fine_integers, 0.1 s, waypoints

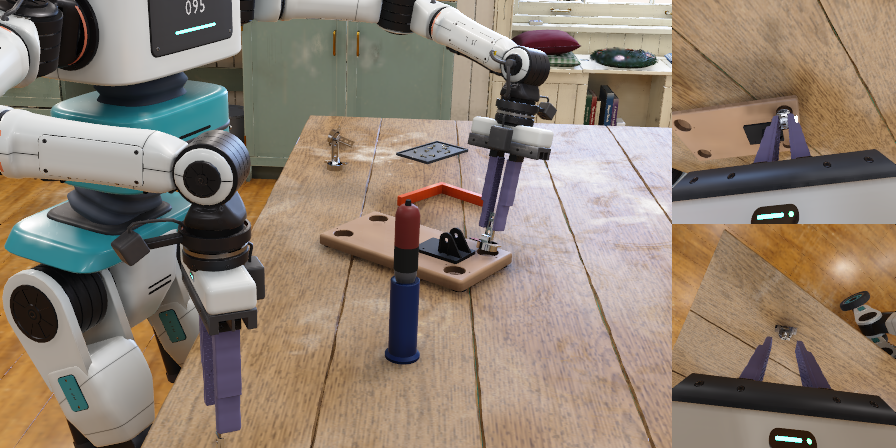R 480 -441 100, 0 0 -100, -74 67 0, 44. L 541 267 74, -6 -24 -97, 97 -22 -1, 15. Base. Camera 953 -1105 619, -43 83 -36, 89 46 1
48039,-44119,9970,12671,-28734,47,4401,54077,26743,7414,23259,18537,-2995,1477,0,0,0

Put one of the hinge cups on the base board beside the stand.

47992,-44126,9963,12794,-28704,-129,4401,54090,26908,6899,23341,18584,-2701,13,-25,2,-4
